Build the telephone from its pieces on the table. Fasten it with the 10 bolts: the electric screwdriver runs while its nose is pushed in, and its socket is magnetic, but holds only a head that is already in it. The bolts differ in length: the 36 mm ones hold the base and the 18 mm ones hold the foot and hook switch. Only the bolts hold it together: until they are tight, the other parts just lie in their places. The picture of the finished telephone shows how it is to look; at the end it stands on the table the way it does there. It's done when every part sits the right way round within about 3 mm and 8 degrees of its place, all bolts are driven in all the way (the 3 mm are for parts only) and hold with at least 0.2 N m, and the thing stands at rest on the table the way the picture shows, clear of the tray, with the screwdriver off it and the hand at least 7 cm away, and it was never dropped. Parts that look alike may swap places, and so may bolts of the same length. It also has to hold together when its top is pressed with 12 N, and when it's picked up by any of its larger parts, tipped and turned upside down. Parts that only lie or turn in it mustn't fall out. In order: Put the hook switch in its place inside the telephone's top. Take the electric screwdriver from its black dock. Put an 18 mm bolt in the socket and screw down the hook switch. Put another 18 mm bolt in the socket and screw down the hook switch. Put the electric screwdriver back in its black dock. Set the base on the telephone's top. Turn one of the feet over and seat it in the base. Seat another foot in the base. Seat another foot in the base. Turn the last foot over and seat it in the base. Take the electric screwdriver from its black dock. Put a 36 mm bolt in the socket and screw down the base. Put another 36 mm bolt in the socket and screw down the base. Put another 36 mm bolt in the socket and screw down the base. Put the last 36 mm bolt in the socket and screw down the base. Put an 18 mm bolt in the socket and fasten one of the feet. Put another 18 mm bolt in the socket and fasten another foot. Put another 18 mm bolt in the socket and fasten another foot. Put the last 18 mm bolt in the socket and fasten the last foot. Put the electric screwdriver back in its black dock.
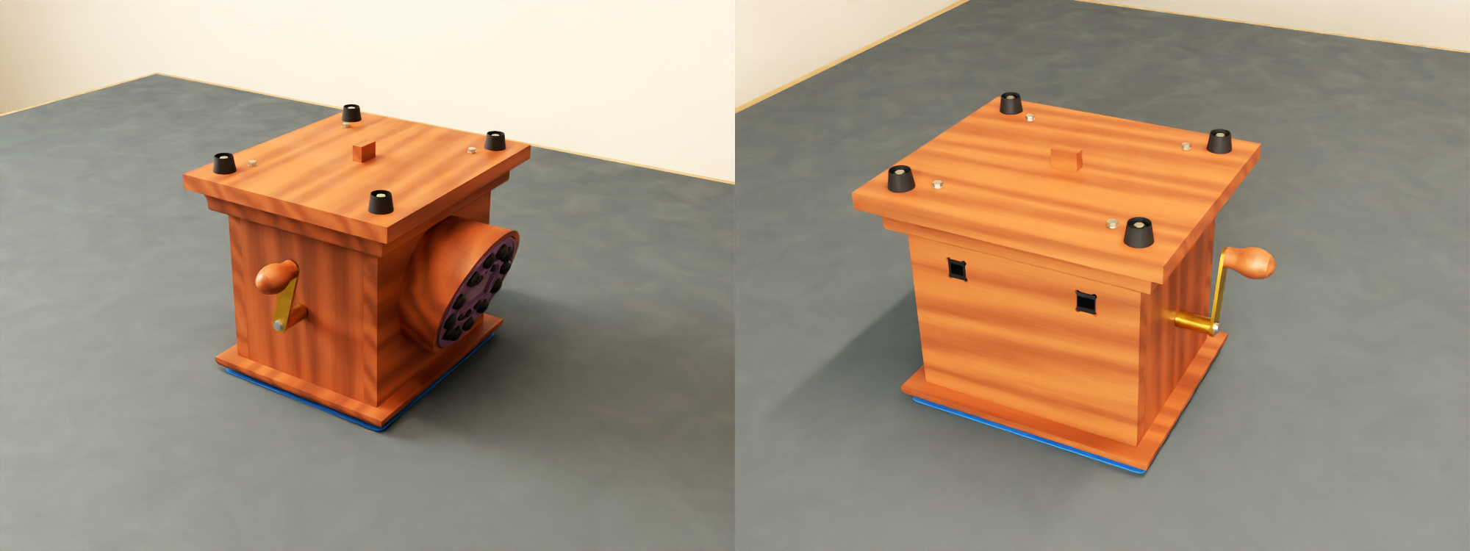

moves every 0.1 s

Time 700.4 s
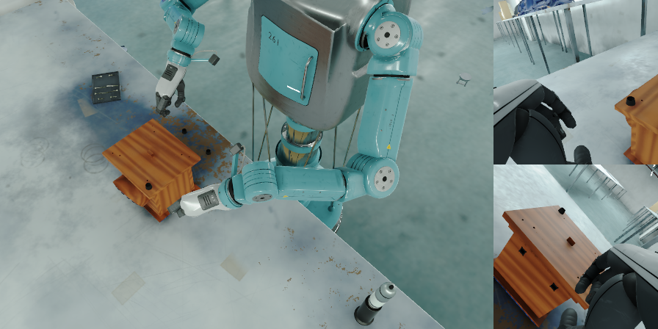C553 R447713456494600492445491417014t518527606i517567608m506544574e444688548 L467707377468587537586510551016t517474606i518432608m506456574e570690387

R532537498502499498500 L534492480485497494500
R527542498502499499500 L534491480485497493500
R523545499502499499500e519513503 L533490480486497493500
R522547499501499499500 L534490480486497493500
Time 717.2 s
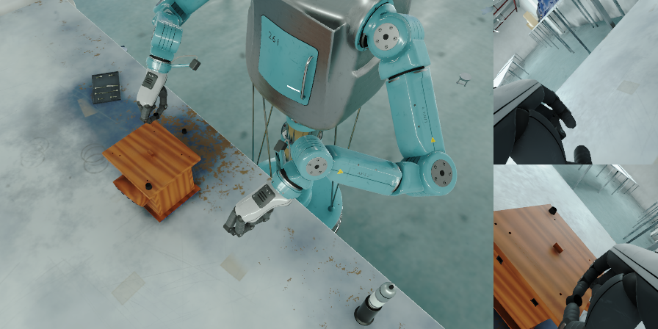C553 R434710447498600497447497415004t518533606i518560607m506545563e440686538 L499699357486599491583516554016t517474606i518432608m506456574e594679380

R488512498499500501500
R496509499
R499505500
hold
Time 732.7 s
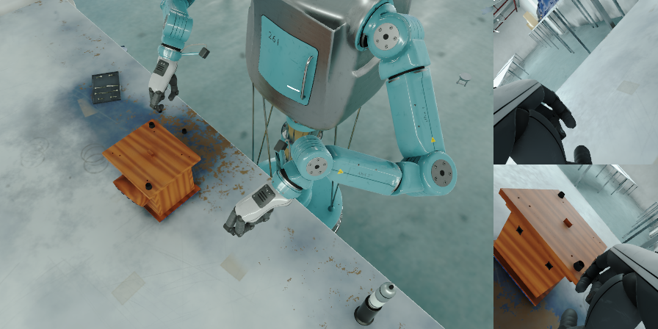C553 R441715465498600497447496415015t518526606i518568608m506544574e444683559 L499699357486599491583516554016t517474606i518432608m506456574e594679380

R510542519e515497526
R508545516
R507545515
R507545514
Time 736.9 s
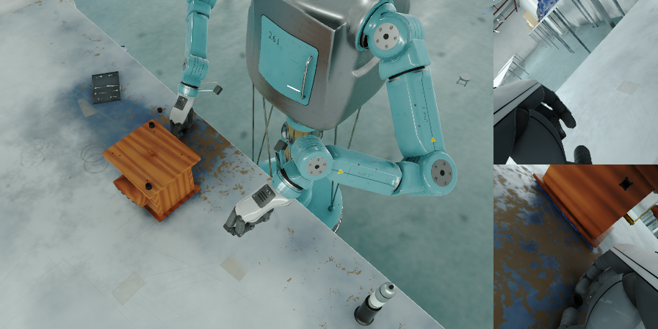C553 R446759476498600496447496415010t517529605i518564606m506544572e460690569 L499699357486599491583516554016t517474606i518432608m506456574e594679380

Rt500504499m500500497
Ri500498500m500500497
Rt500502500i500498500m500500497
Rt500502500i500498500m500500497
Ri500498500m500500497
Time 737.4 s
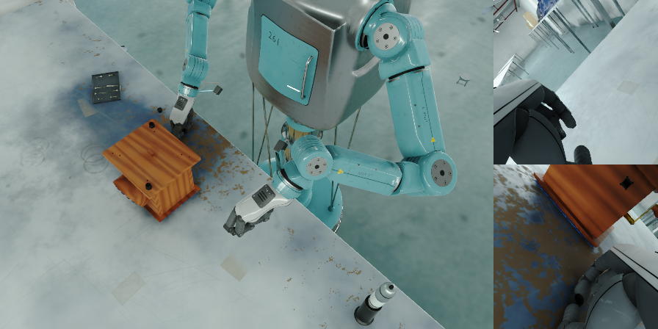C553 R446759476498600496447496415005t517532604i518561606m506544568e460690569 L499699357486599491583516554016t517474606i518432608m506456574e594679380

Rt500503500i500497500m500500497
Rt501503500m500500497
Rm500500497
Rt501504499i501497499m500501498
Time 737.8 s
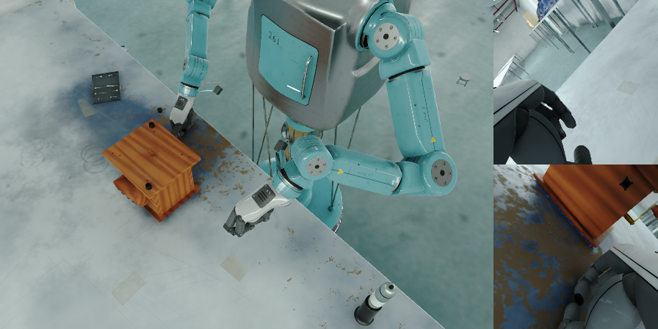C553 R446759476498600496447496415004t517533605i518561607m506544564e460690569 L499698357486599491583516554016t517474606i518432608m506456574e594679380

Ri501496499m500501498
hold
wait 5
R500501500
R500500500
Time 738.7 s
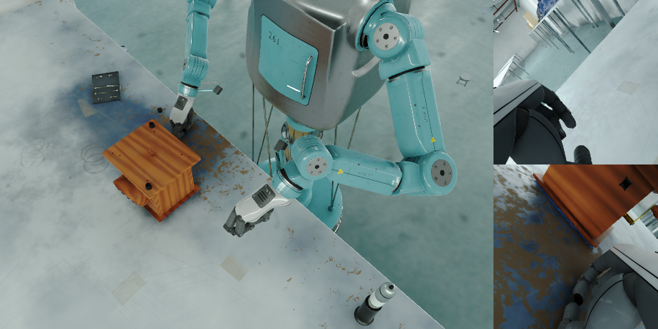C553 R446759476498600496447496415004t518534605i519560607m506545562e460690569 L499699357486599491583516554016t517474606i518432608m506456574e594679380

R500496500
R500492500
R500485500t500504499i500496498
R500480500
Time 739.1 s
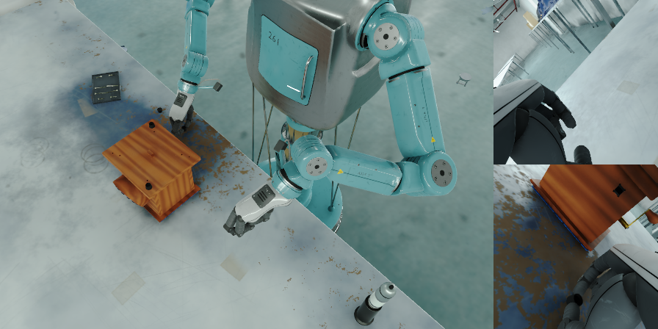C553 R446755477498600496447496415004t518534606i518560607m506545562e459688570 L499699357486599491583516554016t517474606i518432608m506456574e594679380

R499481500
R499485500
R500491499
hold
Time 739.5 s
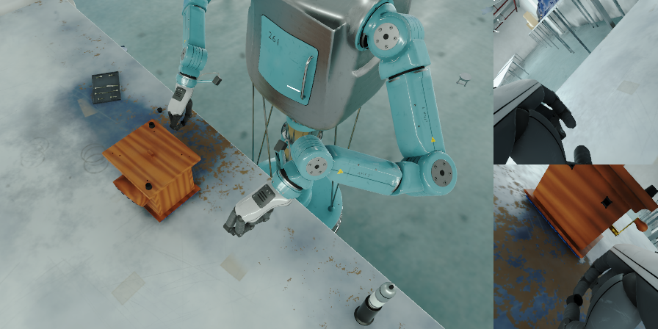C553 R446749476498600496447496415004t517534606i518560607m506545562e457686571 L499699357486599491583516554016t517474606i518432608m506456574e594679380

hold
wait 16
Rt500505498
hold
hold
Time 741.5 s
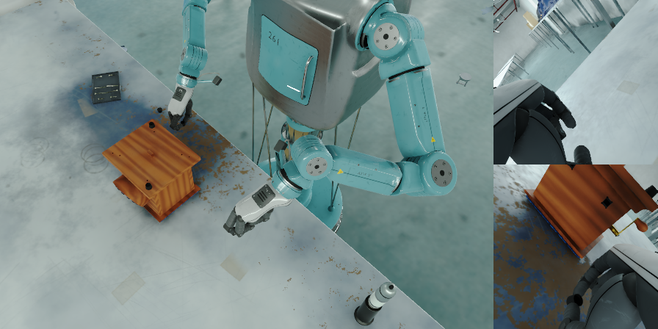C553 R446749476498600496447496415004t517534606i518560607m506545562e457686570 L499699357486599491583516554016t517474606i518432608m506456574e594679380

hold
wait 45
Ri501496499
hold
hold
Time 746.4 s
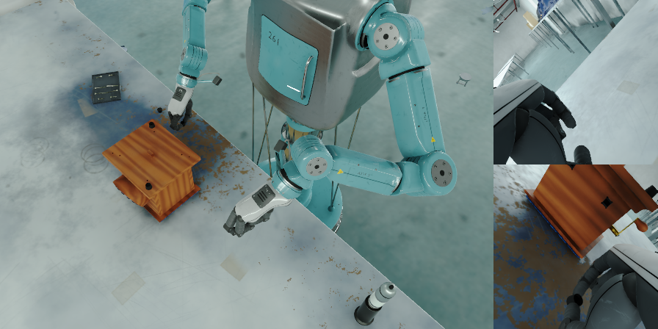C553 R446749476498600496447496415004t517534606i518560608m506545562e457686570 L499699357486599491583516554016t517474606i518432608m506456574e594679380

hold
hold
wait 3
R500499500
R499493499e494497499
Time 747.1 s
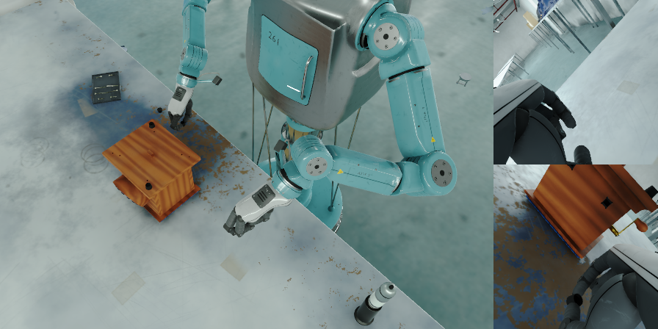C553 R446749476498600496447496415004t517534606i518560608m506545562e457686571 L499699357486599491583516554016t517474606i518432608m506456574e594679380

R497485497
R494474493
R492463490
R491456488t501504498
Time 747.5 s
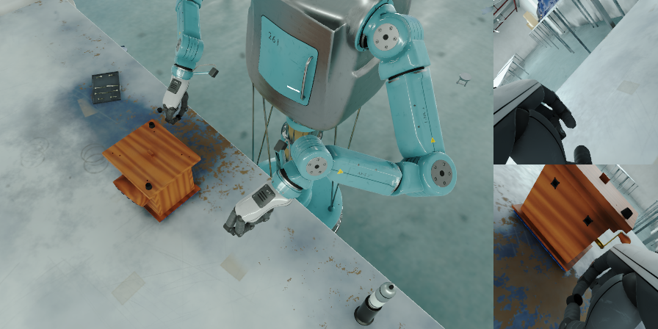C553 R444737473498600496447496415004t517534606i518560608m506545562e452684569 L499698357486599491583516554016t517474606i518432608m506456574e594679380

R491453487
R490452485
R489453484t501505498i501495498
R486459480
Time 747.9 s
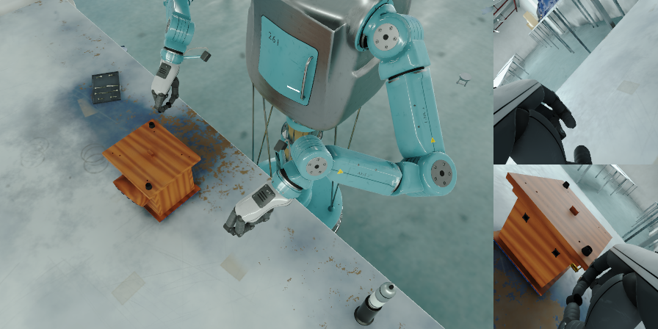C553 R439717467498600496447495415003t518534606i519560608m506545562e445681563 L499699357487599491583516554016t517474606i518432608m506456574e594679380

R482466475
R477476468
R474484463
R472491460i500496498
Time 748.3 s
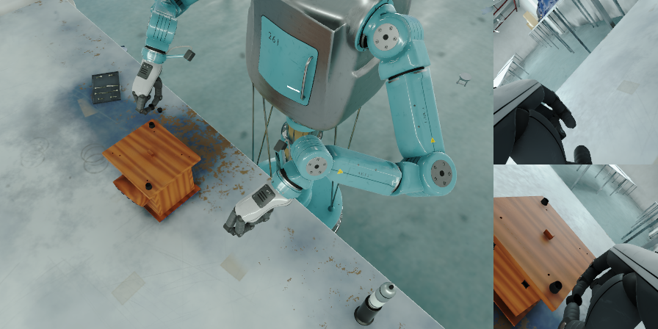C553 R430708453498600496447496415003t518534606i519560608m506545562e439683547 L499699357487599491583516554016t517474606i518432608m506456574e594679380

R471494460
R470496460500500501500t500504498
R470499459m500500501
R470503460
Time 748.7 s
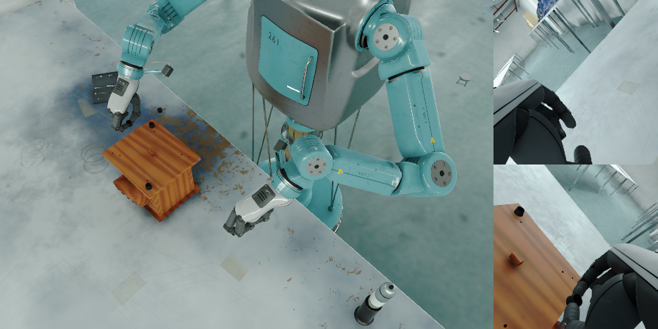C553 R418707436498600497447497415003t517534606i518560608m506545563e436683529 L499699357487599491583516554016t517474606i518432608m506456574e594679380

R471507462
R476512468
R481516475
R488515486
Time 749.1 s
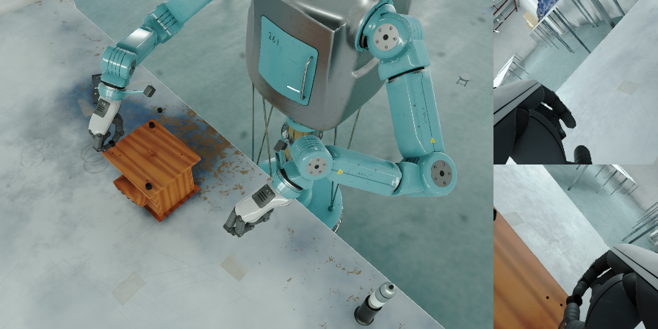C553 R409712423498600497447497415003t517534606i518560608m506545563e436681515 L499699357487599491583516554016t517474606i518432608m506456574e594679380

R494512494
R498507498m500500501
hold
hold
hold
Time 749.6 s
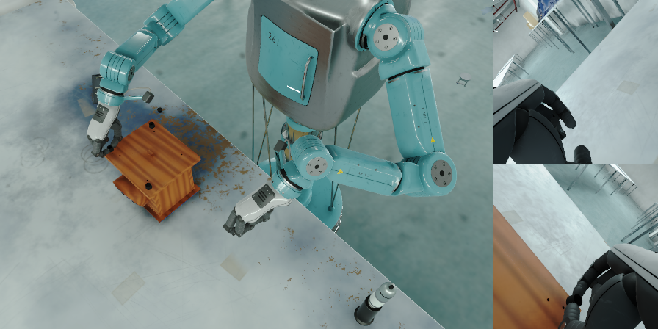C553 R408714422497600497447496415003t517534606i518560608m506545564e437682514 L499699357486599491583516554016t517474606i518432608m506456574e594679380

hold
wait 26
R500501500
R500503500
R501505500
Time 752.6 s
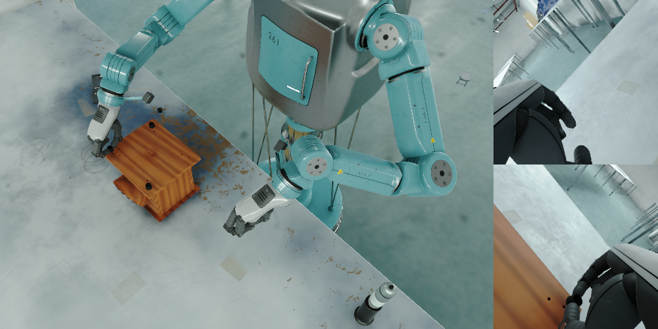C553 R408715422497600497447496415003t517534606i518560608m506545564e437682514 L499699357486599491583516554016t517474606i518432608m506456574e594679380

R501506500
R501507501
R500506501
R500505500
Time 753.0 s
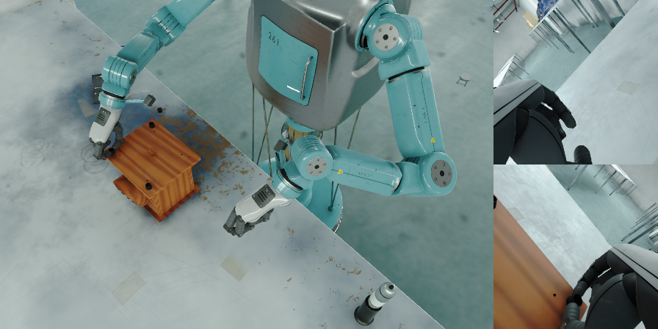C553 R408717422497600497447496415003t517534606i518560608m506545564e438683514 L499699357486599491583516554016t517474606i518432608m506456574e594679380

R500503500
R501502500t500502499i500498499
Rt500499500i500501500
hold
Rt500498501i500502500
Rt500496501i499504500m500499502
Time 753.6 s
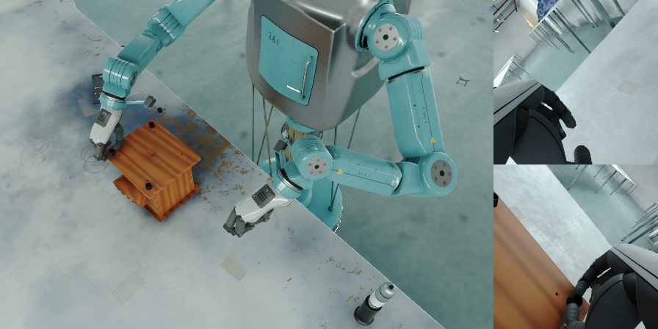C553 R408718422497600497447496415004t517533606i518561608m506545564e438683514 L499699357486599491583516554016t517474606i518432608m506456574e594679380

Rt500497500m500499505
Rm500500506
Rm500500505
Rt500496500i500503500m500500504
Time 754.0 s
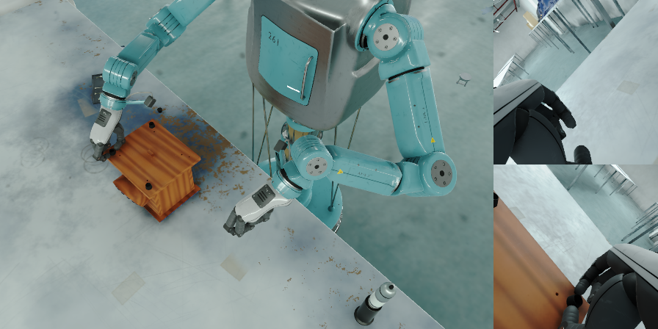C553 R408718422497600497447496415009t517530606i517564608m506544569e438683514 L499699357486599491583516554016t517474606i518432608m506456574e594679380

Rm500499503
Rm500500502
Rt500499500m500500502
R500499500t500499500i500501500
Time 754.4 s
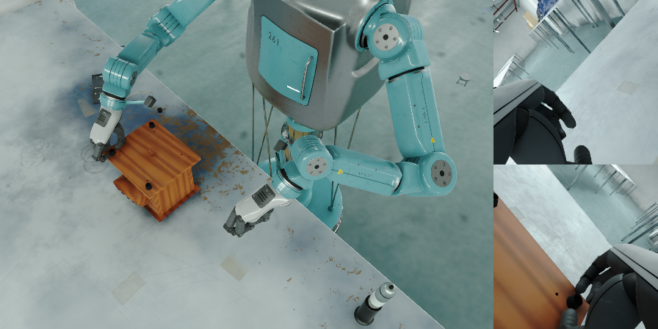C553 R408718422497600497447496415014t517527606i517567608m506544574e438683514 L499699357486599491583516554016t517474606i518432608m506456574e594679380

R500498500
R499495500e497495500
R499491500
R500487500
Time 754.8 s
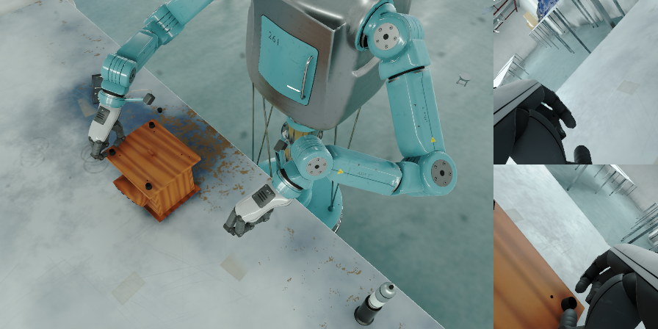C553 R408715422497600497447496415015t517526606i517568608m506544574e437682514 L499698357486599491583516554016t517474606i518432608m506456574e594679380

R501484500
R500483500
R500486500
R500491501
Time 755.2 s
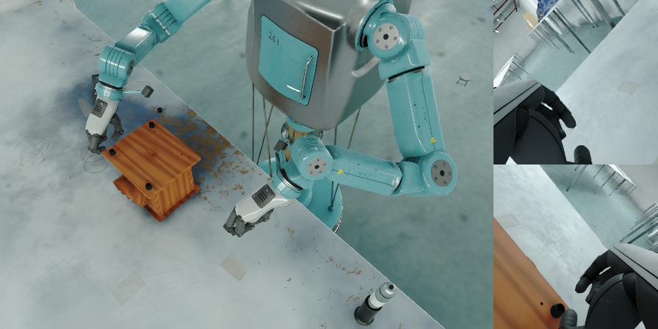C553 R408709422497600497447496415015t517526606i517568608m506544574e436680514 L499699357486599491583516554016t517474606i518432608m506456574e594679380

hold
hold
hold
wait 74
R501500505501502501500
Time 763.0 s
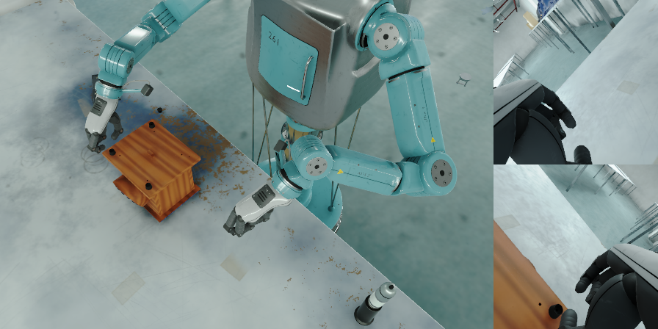C553 R408708423497600497447496416015t517526606i517568608m506544574e436679514 L499699357486599491583516554016t517474606i518432608m506456574e594679380

R502500513503503503500
R505501524505505506500
R507502534506508508500
R509505540507510509500
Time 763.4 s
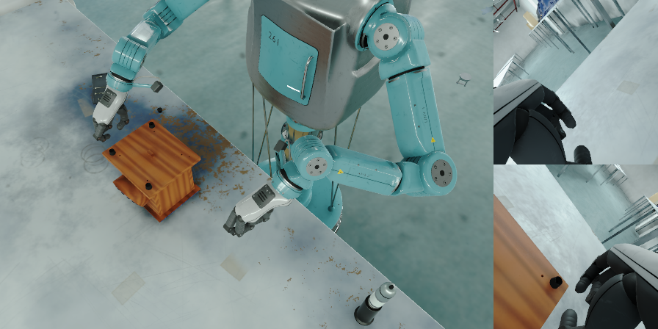C553 R410708432489599503441496419015t517526606i517568608m506544574e435681520 L499699357486599491583516554016t517474606i518432608m506456574e594679380

R510508543509510510500
R510513543509510509500
R510517543509509509500
R510522542509509508500
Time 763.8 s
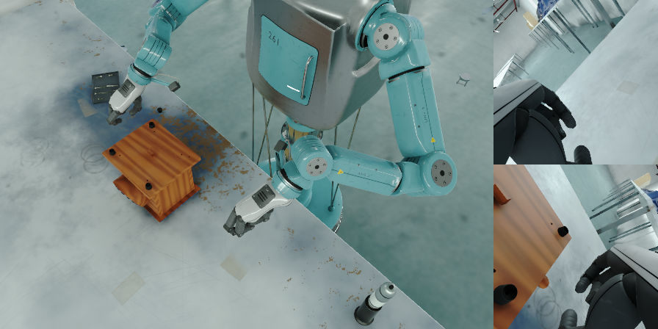C553 R413714453476595518430495429015t517526606i517568608m506544574e437684532 L499699357486599491583516554016t517474606i518432608m506456574e594679380

R511524540509509507500e506505522
R511526539509509507500
R510527538509508507500
R510529537509508506500
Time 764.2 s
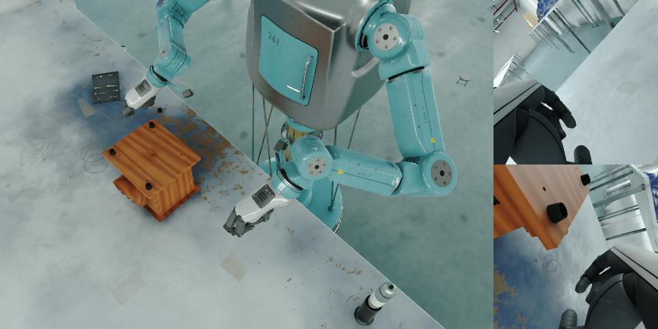C553 R417725469469590532422496437015t517526606i517568608m506544574e440686541 L499699357486599491583516554016t517474606i518432608m506456574e594679380

R511529536509508506500
R512530535509508506500
R512530534509507505500
R511530534509507505500
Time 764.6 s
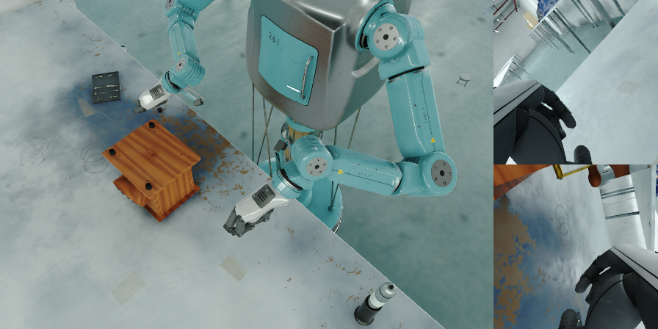C553 R421736483467583544417496445015t517526606i517568608m506544574e445690547 L499699357486599491583516554016t517474606i518432608m506456574e594679380

R511531534508507505500
R510529529507506504500e510506507
R508526522505505503500
R504520513503503502500
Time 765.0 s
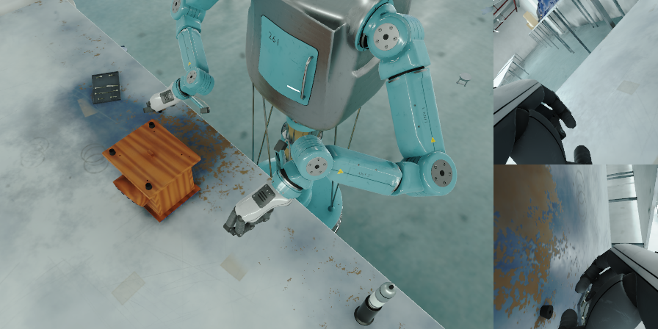C553 R425749496466576556412496453015t517526606i517568608m506544574e450693551 L499699357486599491583516554016t517474606i518432608m506456574e594679380

R502514506502501501500
R501507501
R500502500
hold
hold
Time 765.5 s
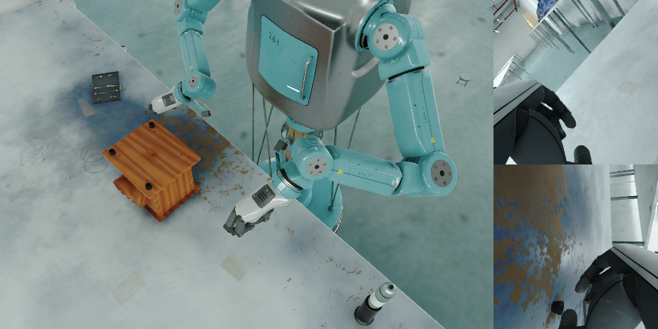C553 R425751497466575557412496453015t517526606i517568608m506544574e451694551 L499699357486599491583516554016t517474606i518432608m506456574e594679380

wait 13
R500501500
R499503501
R498506503
R496509506
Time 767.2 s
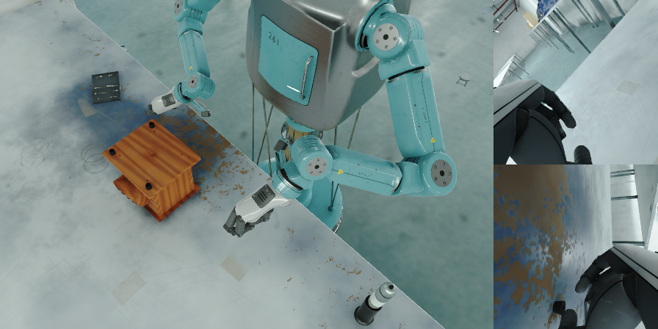C553 R425752498466575557412496453015t517526606i517568608m506544574e451694551 L499699357486599491583516554016t517474606i518432608m506456574e594679380

R495512507
R496512507
R497510506t500501500i500499499
R498506505
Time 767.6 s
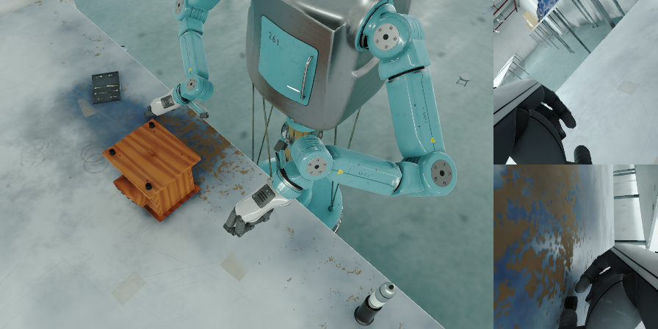C553 R423757501466575557412496453015t517526606i517568608m506544574e452694552 L499699357486599491583516554016t517474606i518432608m506456574e594679380

R498504503i500499500
hold
hold
Ri500499500
Rt501504501i500496500
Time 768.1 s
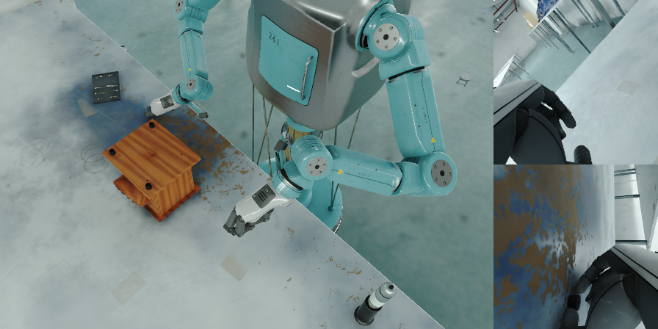C553 R422758501466575557412496453013t517527606i517567608m506544574e452694553 L499699357486599491583516554016t517474606i518432608m506456574e594679380

Ri500496500
Rt501501500i500498499
Rt501503499i500497498m500500498
Rt502504499i501496498m500500497
Rm500500497
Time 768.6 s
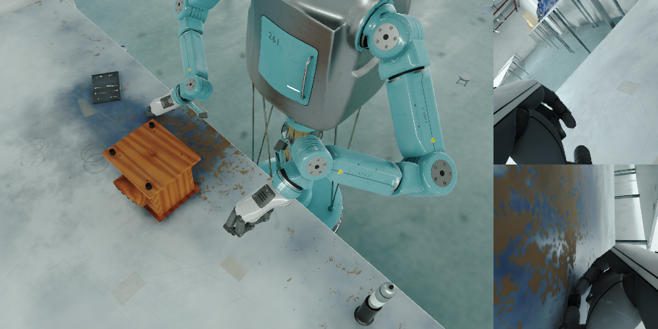C553 R422758501466575557412496453007t516531605i518562606m506544572e452693553 L499699357486599491583516554016t517474606i518432608m506456574e594679380

Ri500497499m500500497
Rt501503500i500497500m500500497
Rm500500497
Rt501503499m500500497
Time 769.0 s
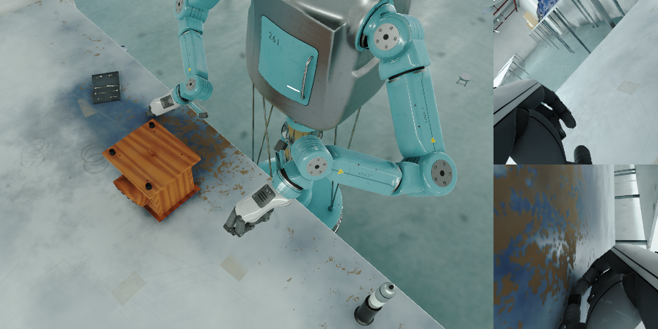C553 R422758501466575557412496453004t517533605i518560607m506544569e452693553 L499699357486599491583516554016t517474606i518432608m506456574e594679380

Rt501504499i500496499m500500497
Rm500500497
Ri501496499m500500497
Rt501504499
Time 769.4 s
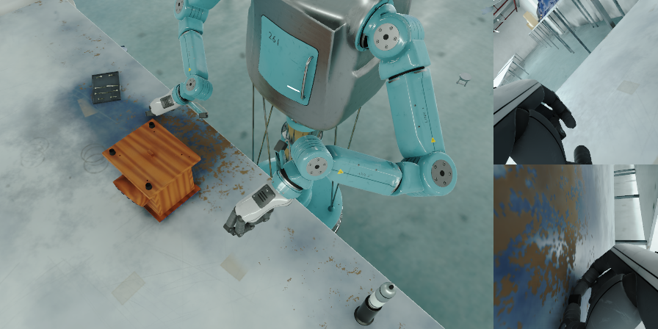C553 R422758501466575557412496453003t517534605i518560607m506544565e452693553 L499699357486599491583516554016t517474606i518432608m506456574e594679380

Rm500501498
hold
Rm500501499
hold
R500500500
R500498500
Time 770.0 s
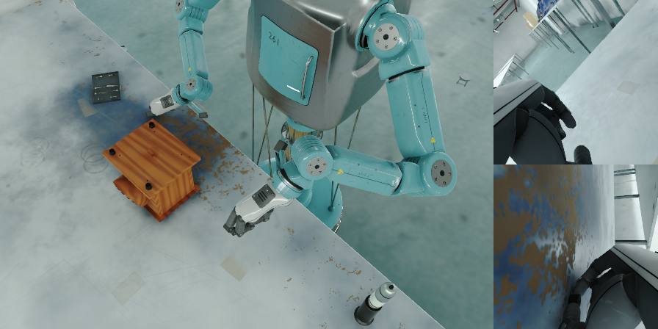C553 R422758501466575557412496453004t517534606i519560607m506545563e452693553 L499699357486599491583516554016t517474606i518432608m506456574e594679380

R500496500499500499500
R500494500497500498500
R500495501493500496500
R500497501489500494500
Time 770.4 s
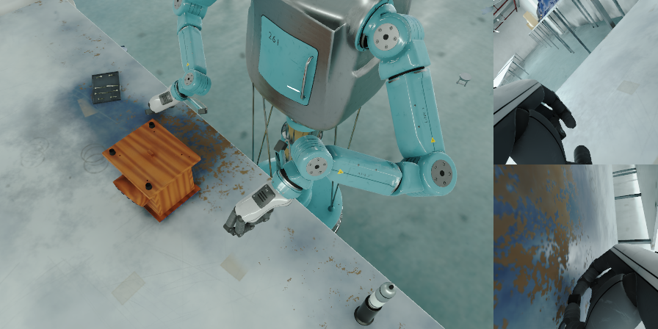C553 R422756501469580551412496453004t517534606i519560607m506545563e451692555 L499699357486599491583516554016t517474606i518432608m506456574e594679380

R500499501486499493500
R499500500484499492500e493481521
R499500501483499491500
R499500501483500491500i500496498
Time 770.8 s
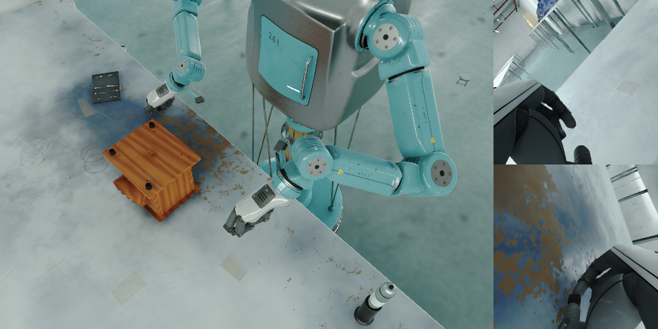C553 R423756501480593531412497453004t517534606i519560607m506545563e449684564 L499699357486599491583516554016t517474606i518432608m506456574e594679380

R500500501483500491500
R500500500482499491500
R500501501482499491500
R499501501483499491500
